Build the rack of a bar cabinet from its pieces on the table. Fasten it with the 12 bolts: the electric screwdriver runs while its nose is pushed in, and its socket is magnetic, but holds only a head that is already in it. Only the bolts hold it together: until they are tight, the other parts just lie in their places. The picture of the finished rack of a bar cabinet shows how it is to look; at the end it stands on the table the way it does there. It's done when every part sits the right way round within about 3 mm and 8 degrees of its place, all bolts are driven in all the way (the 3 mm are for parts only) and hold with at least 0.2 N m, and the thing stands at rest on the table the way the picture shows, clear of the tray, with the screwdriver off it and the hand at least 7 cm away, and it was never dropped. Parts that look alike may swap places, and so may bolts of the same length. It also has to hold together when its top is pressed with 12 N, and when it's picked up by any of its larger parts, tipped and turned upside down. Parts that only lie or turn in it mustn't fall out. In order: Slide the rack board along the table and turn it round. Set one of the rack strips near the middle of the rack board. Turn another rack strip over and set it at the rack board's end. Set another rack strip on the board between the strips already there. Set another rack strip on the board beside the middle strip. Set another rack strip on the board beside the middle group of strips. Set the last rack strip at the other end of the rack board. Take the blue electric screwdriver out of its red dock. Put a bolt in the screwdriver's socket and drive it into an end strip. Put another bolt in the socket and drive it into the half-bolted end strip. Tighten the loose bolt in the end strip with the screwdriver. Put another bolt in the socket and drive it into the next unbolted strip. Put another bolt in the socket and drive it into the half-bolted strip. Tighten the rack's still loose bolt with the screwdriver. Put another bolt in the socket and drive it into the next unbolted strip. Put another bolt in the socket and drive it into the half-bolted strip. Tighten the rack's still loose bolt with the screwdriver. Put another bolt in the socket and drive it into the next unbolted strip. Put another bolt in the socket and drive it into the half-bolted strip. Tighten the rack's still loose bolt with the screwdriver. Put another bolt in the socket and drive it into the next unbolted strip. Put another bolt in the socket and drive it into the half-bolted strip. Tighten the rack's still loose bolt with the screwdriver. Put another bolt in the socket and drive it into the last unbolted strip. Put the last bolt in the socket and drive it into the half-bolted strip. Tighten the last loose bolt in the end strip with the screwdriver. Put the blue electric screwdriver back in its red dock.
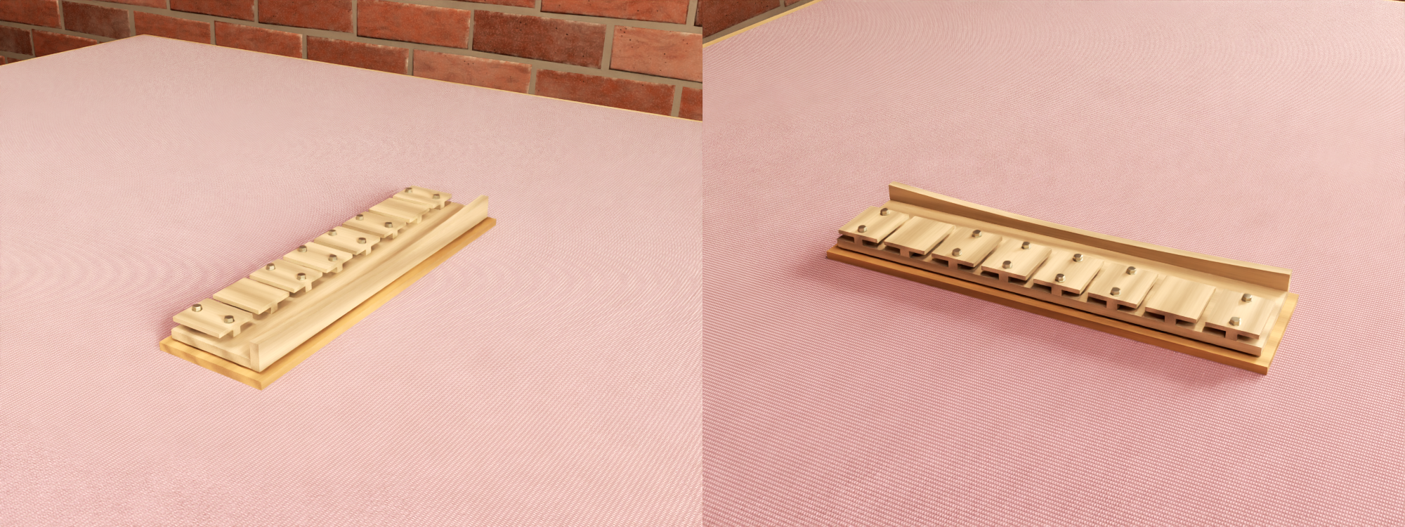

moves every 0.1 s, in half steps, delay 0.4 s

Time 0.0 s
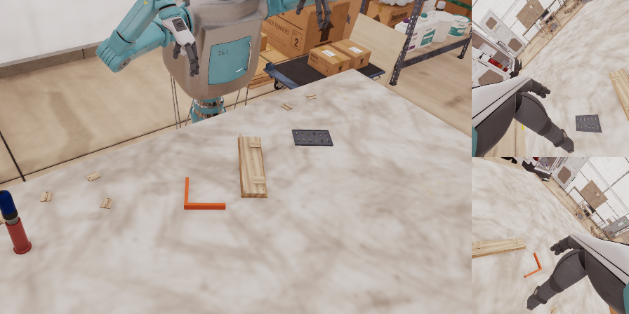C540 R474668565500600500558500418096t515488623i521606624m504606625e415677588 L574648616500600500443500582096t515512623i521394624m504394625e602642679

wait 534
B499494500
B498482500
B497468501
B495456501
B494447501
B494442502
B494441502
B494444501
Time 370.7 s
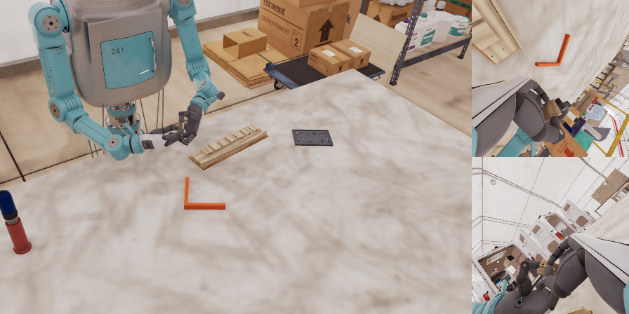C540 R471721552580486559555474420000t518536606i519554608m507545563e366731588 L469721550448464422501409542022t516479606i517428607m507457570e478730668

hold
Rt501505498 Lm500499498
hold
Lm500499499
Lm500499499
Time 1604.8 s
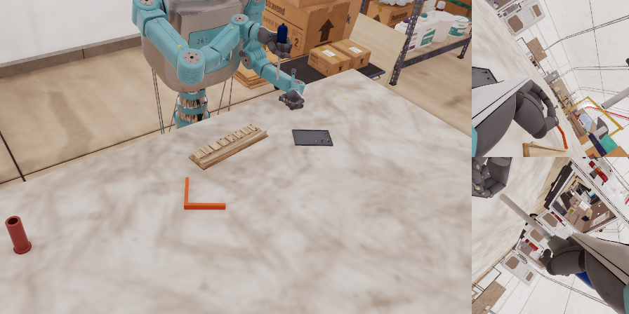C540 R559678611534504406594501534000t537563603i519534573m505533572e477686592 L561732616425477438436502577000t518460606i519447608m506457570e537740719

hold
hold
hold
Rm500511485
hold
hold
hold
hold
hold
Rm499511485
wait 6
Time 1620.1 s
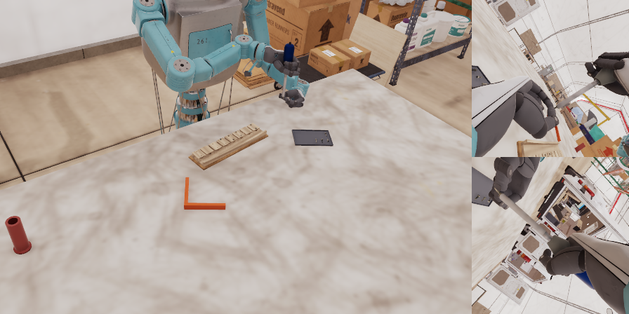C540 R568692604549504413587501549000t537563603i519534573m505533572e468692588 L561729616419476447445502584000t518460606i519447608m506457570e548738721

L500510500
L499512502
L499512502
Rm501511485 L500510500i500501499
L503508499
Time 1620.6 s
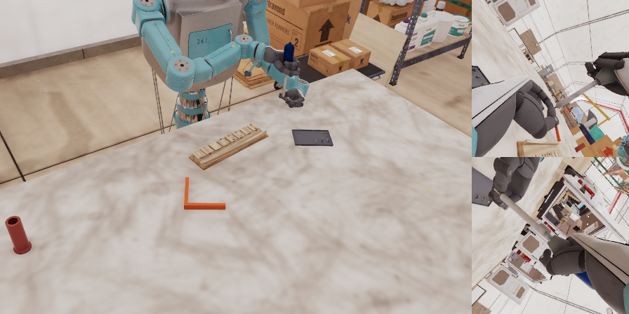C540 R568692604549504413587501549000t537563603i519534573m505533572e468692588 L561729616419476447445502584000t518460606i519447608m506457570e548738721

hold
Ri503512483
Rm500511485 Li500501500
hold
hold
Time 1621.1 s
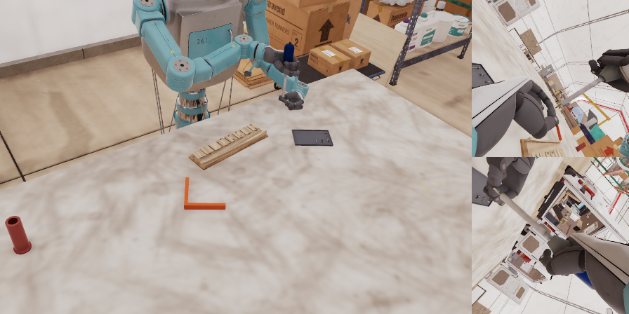C540 R568692604549504413587501549000t537563603i519534573m506533572e468692588 L561732616419476447445502584000t518460606i519447607m506457570e547738721

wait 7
Rm499511485
hold
hold
hold
hold
Rm500511485
hold
hold
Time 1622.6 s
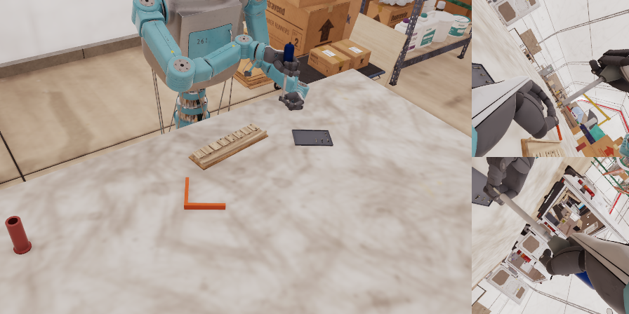C540 R568692604549504413587501549000t537563603i520534573m505533572e468692588 L561732616419476447445502584000t518460606i519448608m506457570e547738720

hold
hold
hold
Ri502513483
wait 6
Rm501511485
hold
hold
Rm500511485
hold
hold
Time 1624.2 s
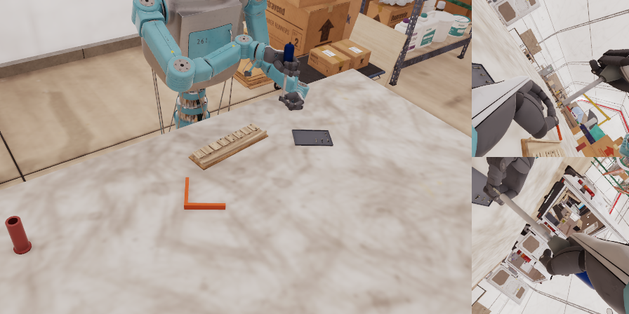C540 R568692604549504413587501549000t537563603i519534573m505533572e468692588 L561732616419476447445502584000t518460606i519448608m506457570e547738720

hold
hold
hold
hold
hold
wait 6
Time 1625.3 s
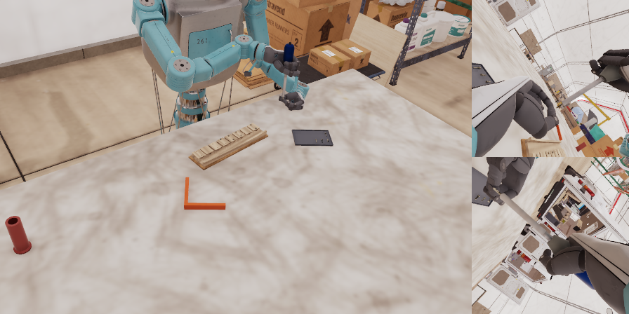C540 R568692604549504413587501549000t537563603i519534573m506533572e468692588 L561732616419476447445502584000t518460606i519448608m506457570e547738720

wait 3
Rm499511485
hold
R498498499 L501500503t501496498i501504498
R497496498m500511485 L504502505t501490495i502509495m500499499
R490496492 L510504508t502485491i503513491m500500497
R483494489502502501500 L515508510501500498500t502485490i503513491
R470498479502504501500e476494485 L522506510505498491500t502487491i503511492
R457502470502506501500 L528500507512498482500t501494495i501504496m500500502
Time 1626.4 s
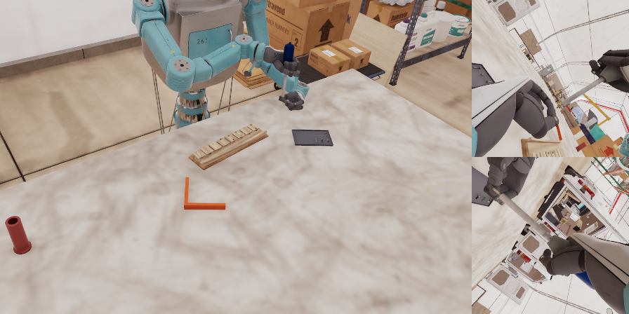C540 R568692603549504413587501549000t537563603i519534573m505533572e468692588 L561732616419476447445502584000t518459606i519449607m506457570e547738721

R442512461500510500500 L530494499518498471500t500503499i500496500m500501504
R430518457500512500500 L532488488524498461500t500506500i499493501m500500507
R423524453502514501500e429510479 L533484482530496455500
R421524452502514501500 L532482479533494449500m500500502
R421524454500514500500i503512483 L533484477532490447500m500499501
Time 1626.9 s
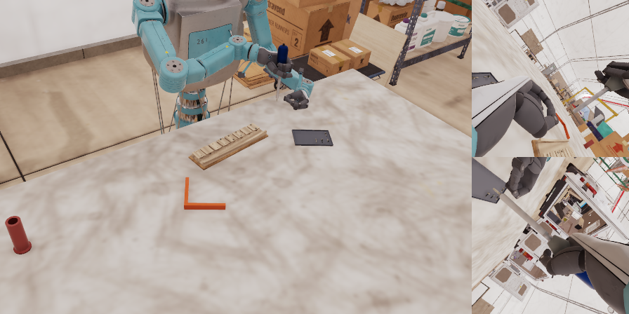C540 R560692598546504411589501546000t537563603i519534573m505533572e462691584 L567734618417487445445502583000t518458606i519448607m506457568e551737723

R420526455500514500500m501511485e422506491 L532488475529488448500
R422526455502514501500 L531496474529484448500
R426526457502514501500 L531504474531482448500
R433528460502512501500 L531514474535480453500
R441534463m500511485e434498504 L531524474538476460500
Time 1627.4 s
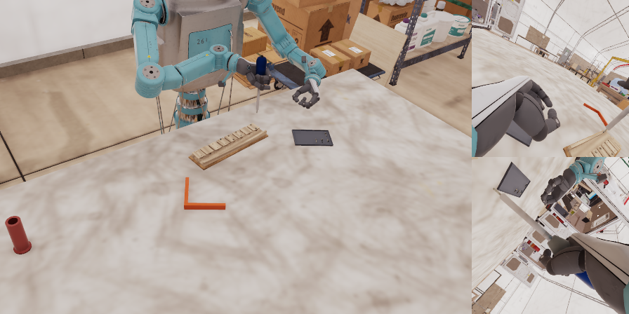C540 R539698585536504407593501536000t537563603i519534573m505533572e443694580 L576732613426538444441504581000t518464606i518442608m506457574e572727727

R448538466500504500500 L530530475542472466500
R455542470 L527534476545468472500
R462540477 L523534479547464478500
R469538481 L521536479545460484500
R476532485e476498507 L518534480542456487500
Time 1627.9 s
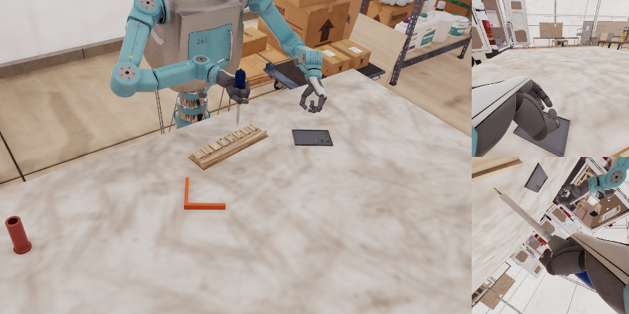C540 R521706574527504404596501527000t537563603i520534573m506533572e423695580 L585737606459579453430506571000t518464606i518442608m506456574e580722718

R487524490 L514534483537452486500
R493516496 L513530484533452486500
R497512501m499511485 L510528487530452487500
R500508500 L509524489525460489500
R500504500 L505518491518470492500
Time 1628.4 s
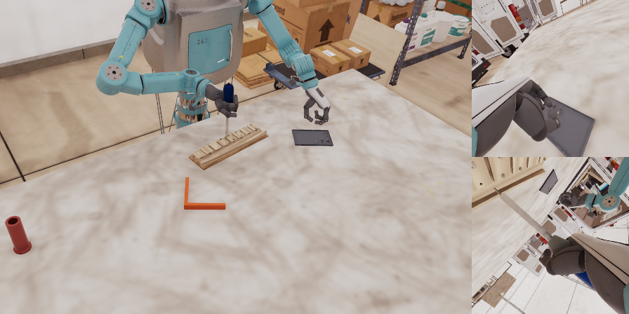C540 R512716569527504404596501527000t537563603i520534573m506533572e412695582 L592747601486597479409495542000t518464606i518442608m506456574e576721695

R499502502 L503512495512480495500
L498508499506490497500
Rm500511485
L500502500
hold
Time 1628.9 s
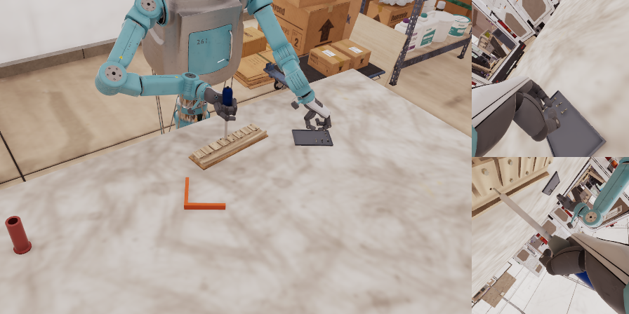C540 R512719569527504404596501527000t537563603i520534573m505533572e411696583 L595753599499600498400499506000t518464606i518442608m506456574e568716675

L500500500
hold
Ri502513483
hold
hold
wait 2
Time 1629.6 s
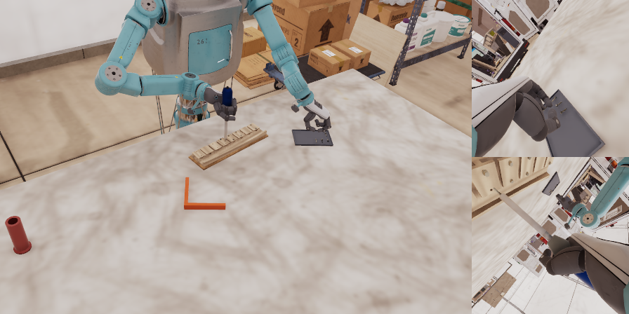C540 R512719569527504404596501527000t537563603i520534573m505533572e411696583 L595753599500600500400500504000t518464606i518442608m506456574e567715673

hold
hold
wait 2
Rm501511485
hold
hold
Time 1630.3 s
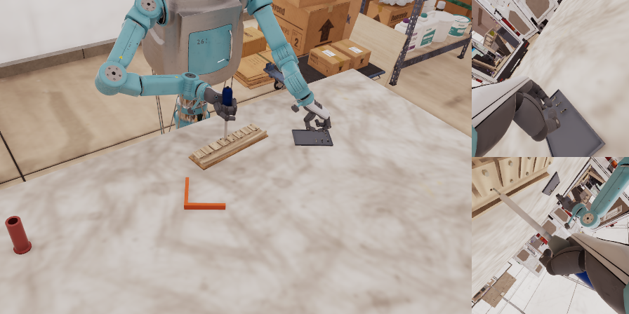C540 R512719569527504404596501527000t537563603i519534573m505533572e411696583 L595753599500600500400500504000t518464606i518442608m506456574e567715673

Rm500511485
hold
hold
hold
hold
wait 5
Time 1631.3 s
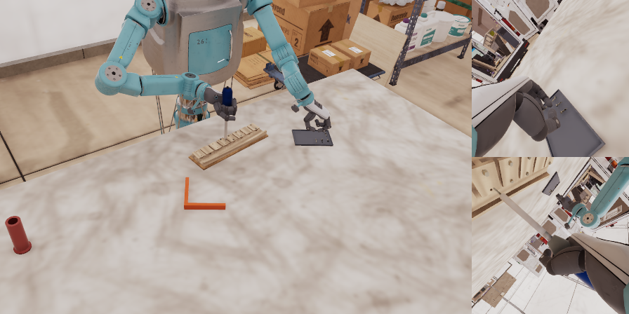C540 R512719569527504404596501527000t537563603i519534573m506533572e411696583 L595753599500600500400500504000t518464606i518442608m506456574e567715673

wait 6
Rm499511485
hold
hold
hold
Rm500511485
hold
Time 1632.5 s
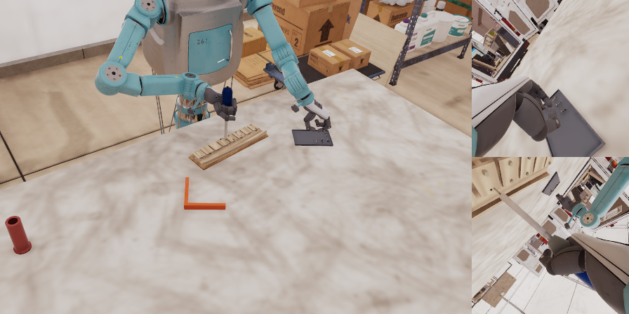C540 R512719569527504404596501527000t537563603i519534573m505533572e411696583 L595753599500600500400500504000t518464606i518442608m506456574e567715673

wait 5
Rm501511485
hold
Ri503513483
hold
hold
Rm500511485
hold
hold
hold
hold
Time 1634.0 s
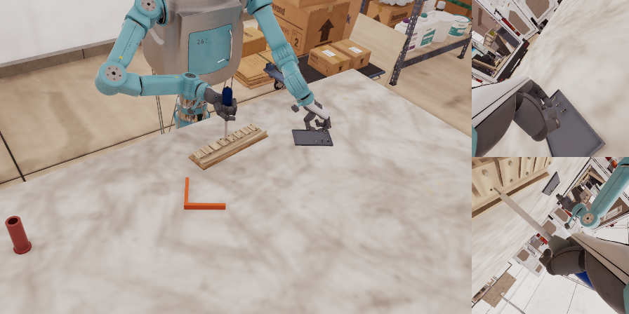C540 R512719569527504404596501527000t537563603i520534573m506533572e411696583 L595753599500600500400500504000t518464606i518442608m506456574e567715673

hold
hold
hold
Rm499511485
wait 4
Rm500511485
hold
hold
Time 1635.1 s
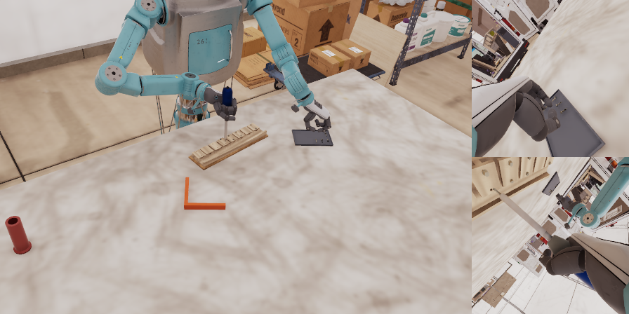C540 R512719569527504404596501527000t537563603i520534573m505533572e411696583 L595753599500600500400500504000t518464606i518442608m506456574e567715673

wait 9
Rm501511485
hold
Ri502513483
hold
Rm500511485
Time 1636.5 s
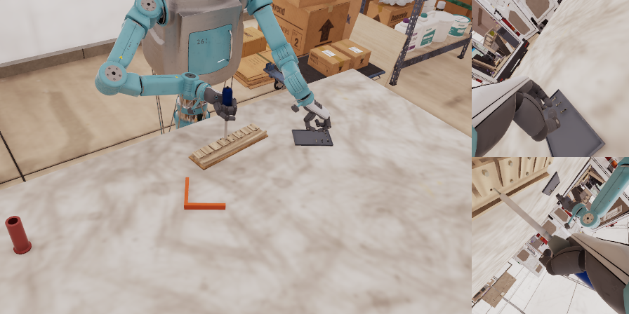C540 R512719569527504404596501527000t537563603i520534573m505533572e411696583 L595753599500600500400500504000t518464606i518442608m506456574e567715673

hold
hold
hold
hold
hold
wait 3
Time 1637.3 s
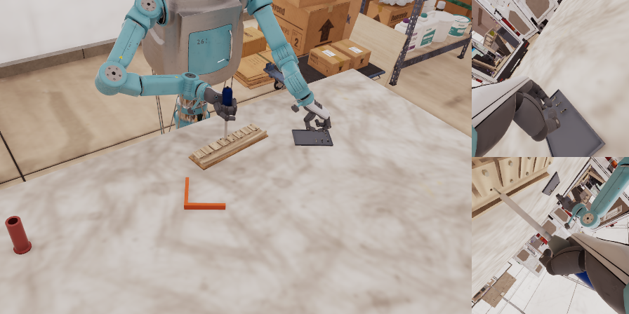C540 R512719569527504404596501527000t537563603i519534573m506533572e411696583 L595753599500600500400500504000t518464606i518442608m506456574e567715673

Rm499511485
hold
hold
hold
hold
Rm500511485
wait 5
Rm501511485
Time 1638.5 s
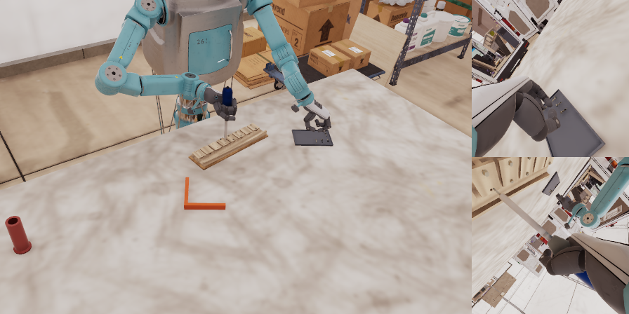C540 R512719569527504404596501527000t537563603i519534573m505533572e411696583 L595753599500600500400500504000t518464606i518442608m506456574e567715673

hold
R502498497
R505500491
R505500491
R502500497503500499500m500511485
R500500500
R499502502
R500504500
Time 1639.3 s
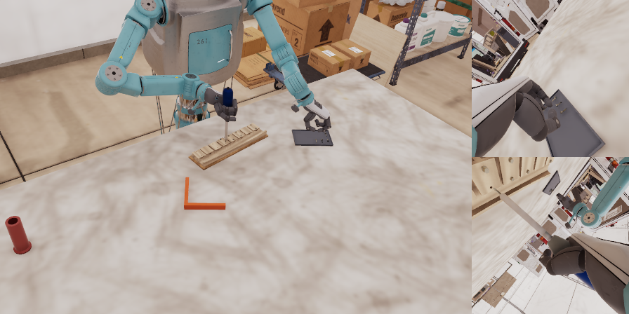C540 R512719567527504404596501527000t537563603i519534573m506533572e411696583 L595753599500600500400500504000t518464606i518442608m506456574e567715673

R500504500
hold
R499502502
hold
R500502500
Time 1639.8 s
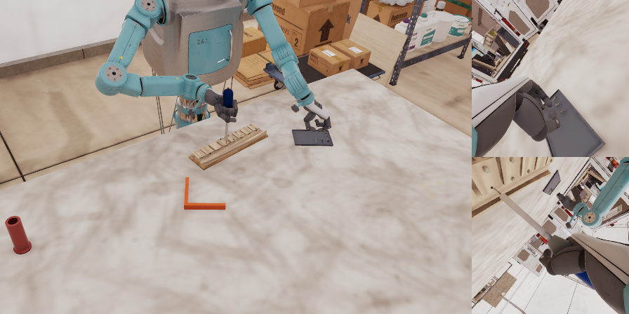C540 R512720567527504404596501527000t537563603i519534573m506533572e411697583 L595753599500600500400500504000t518464606i518442608m506456574e567715673

R500504500
Ri503512483
Rm500511485
hold
hold
hold
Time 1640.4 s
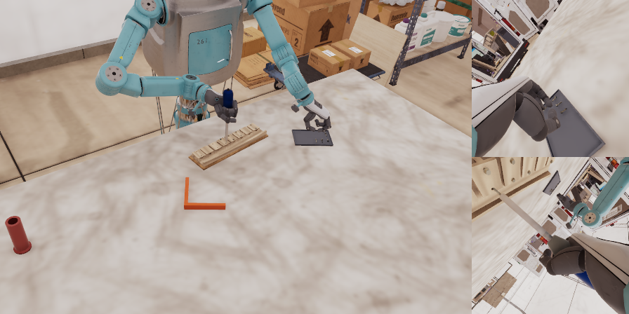C540 R512720567527504404596501527000t537563603i519534573m506533572e411697583 L595753599500600500400500504000t518464606i518442608m506456574e567715673

hold
hold
hold
hold
hold
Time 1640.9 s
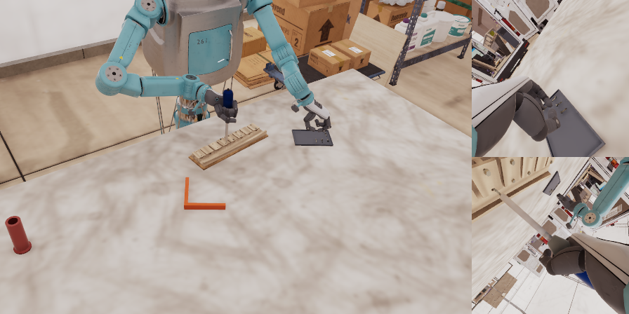C540 R512720567527505404596501527000t537563603i520534573m506533572e411697583 L595753599500600500400500504000t518464606i518442608m506456574e567715673

hold
hold
hold
R498500499
R498498499
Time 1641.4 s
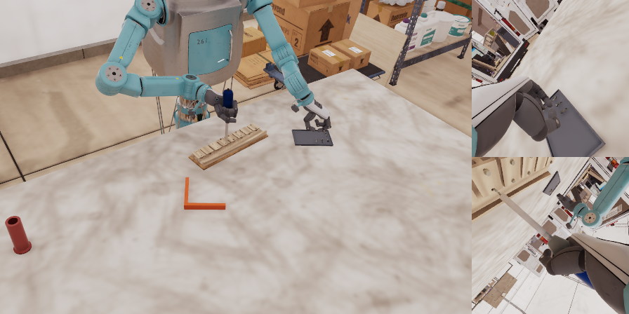C540 R512720567527505404596501527000t537563603i520534573m506533572e411697583 L595753599500600500400500504000t518464606i518442608m506456574e567715673

R500494500
R501492503
R498490508
R497492510
hold
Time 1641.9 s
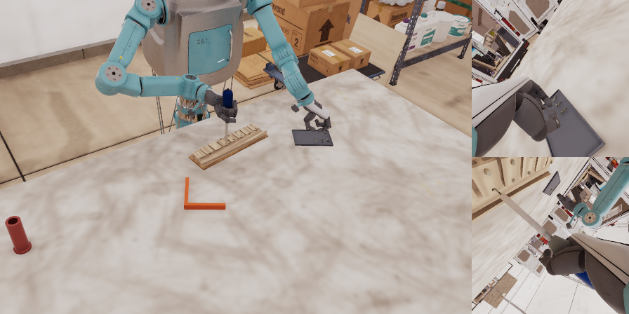C540 R512720567527505404596501527000t537563603i520534573m506533572e411697583 L595753599500600500400500504000t518464606i518442608m506456574e567715673

hold
R500498500
Rm499511485
hold
hold
hold
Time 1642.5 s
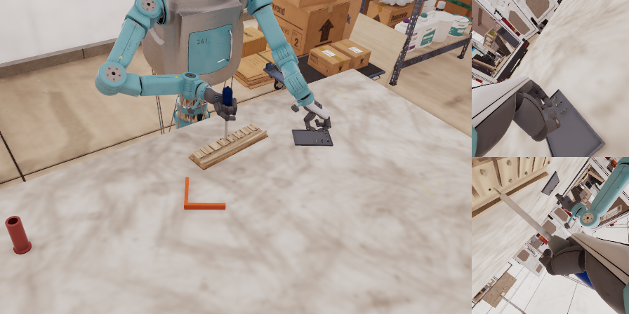C540 R512719569527504404596501527000t537563603i520534573m506533572e411697583 L595753599500600500400500504000t518464606i518442608m506456574e567715673

hold
hold
Rm500511485
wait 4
Ri502513483
hold
Rm501511485
hold
hold
hold
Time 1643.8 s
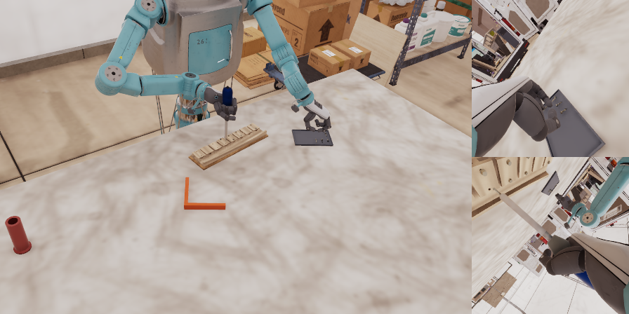C540 R512719569527504404596501527000t537563603i519534573m505533572e411697583 L595753599500600500400500504000t518464606i518442608m506456574e567715673

hold
hold
hold
Rm500511485
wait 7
Rm499511485
hold
hold
hold
hold
hold
hold
Rm500511485
hold
hold
Rm501511486
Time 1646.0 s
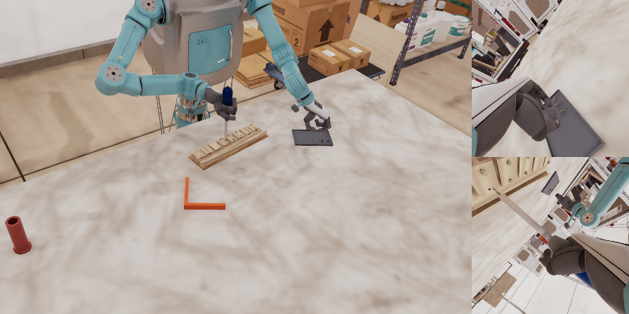C540 R512719569527504404596501527000t537563603i519534573m505533572e411697583 L595753599500600500400500504000t518464606i518442608m506456574e567715673

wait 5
Rm500511485
hold
hold
hold
hold
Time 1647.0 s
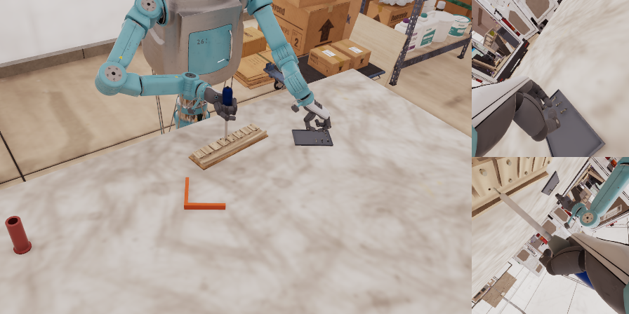C540 R512719569527504404596501527000t537563603i519534573m506533572e411697583 L595753599500600500400500504000t518464606i518442608m506456574e567715673

Ri503513484
hold
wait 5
Rm499511485
Ri502512483
hold
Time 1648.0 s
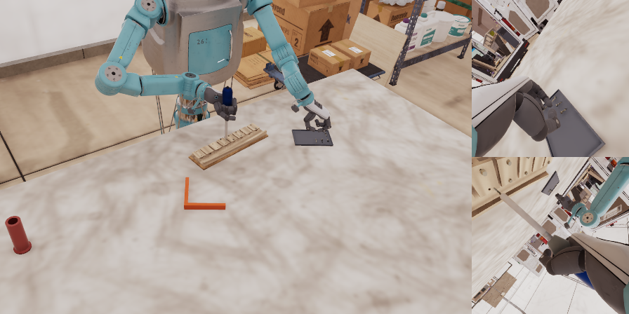C540 R512719569527504404596501527000t537563603i520534573m506533572e411697583 L595753599500600500400500504000t518464606i518442608m506456574e567715673

hold
Rm500511485
hold
hold
hold
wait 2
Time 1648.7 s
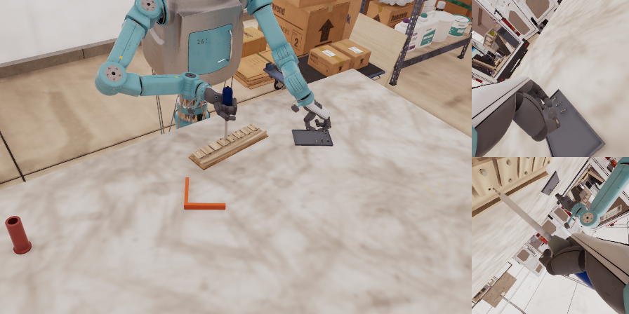C540 R512719569527504404596501527000t537563603i519534573m505533572e411697583 L595753599500600500400500504000t518464606i518442608m506456574e567715673

hold
Ri503512483
hold
hold
Rm501511485
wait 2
Rm500511485
hold
Ri502512483
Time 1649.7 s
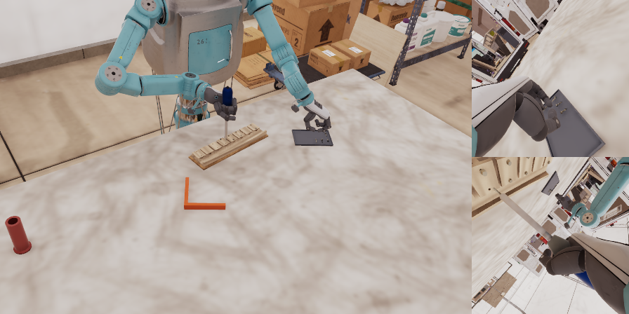C540 R512719569527504404596501527000t537563603i520534573m505533572e411697583 L595753599500600500400500504000t518464606i518442608m506456574e567715673

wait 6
Rm499511485
hold
hold
hold
Rm500511485
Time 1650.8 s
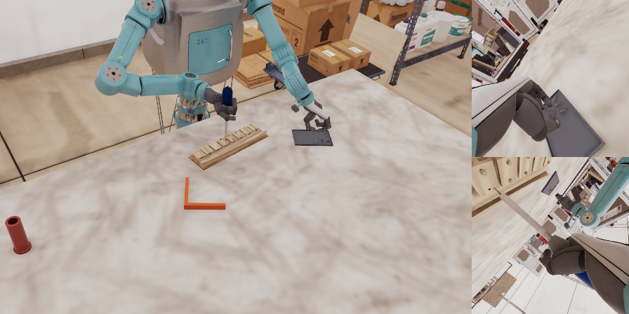C540 R512719569527504404596501527000t537563603i520534573m506533572e411697583 L595753599500600500400500504000t518464606i518442608m506456574e567715673

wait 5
Ri502512482
hold
hold
hold
hold
R500500496m501511485
R501500489
